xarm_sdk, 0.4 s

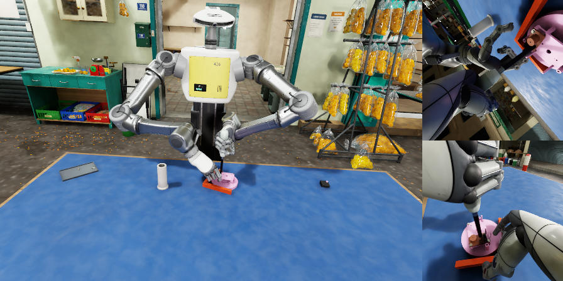R 515 47 43, -44 27 -86, 70 70 -14, 43, tips 12 11 131, 16 92 133, 6 47 80, -11 43 71. L 550 123 181, 88 46 -10, -45 88 12, 0, tips 19 -51 133, 17 -65 134, 7 -41 77, -10 -36 71. Base. Camera 1391 39 628, -90 -1 -43, -3 100 5
right.set_servo_cartesian([514.9, 47.1, 42.8, -170.9, -29.6, 130.5])
right.set_gripper_position(349)
right.move_thumb(12.3, 10.5, 130.7)
right.move_index(16.0, 91.6, 132.5)
right.move_middle(6.2, 47.1, 79.8)
right.move_ring(-10.8, 43.4, 71.1)
left.set_servo_cartesian([549.9, 122.9, 181.5, 128.9, 80.9, 156.3])
left.set_gripper_position(0)
left.move_thumb(18.7, -51.2, 133.1)
left.move_index(17.0, -64.8, 134.0)
left.move_middle(6.9, -41.0, 77.4)
left.move_ring(-9.6, -36.1, 70.7)
base.move(0.0, 0.0, 0.0)

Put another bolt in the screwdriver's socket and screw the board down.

right.set_servo_cartesian([514.8, 47.2, 42.9, -170.9, -29.6, 130.5])
right.move_thumb(11.9, 9.9, 130.3)
right.move_index(16.4, 92.2, 132.7)
right.move_middle(6.2, 47.1, 79.9)
right.move_ring(-10.9, 43.3, 71.2)
left.set_servo_cartesian([549.8, 122.5, 168.1, 130.3, 80.7, 157.7])
left.set_gripper_position(2)
left.move_thumb(18.7, -54.2, 132.1)
left.move_index(17.1, -62.3, 133.3)
left.move_middle(6.7, -42.4, 74.5)
left.move_ring(-10.6, -40.1, 66.1)
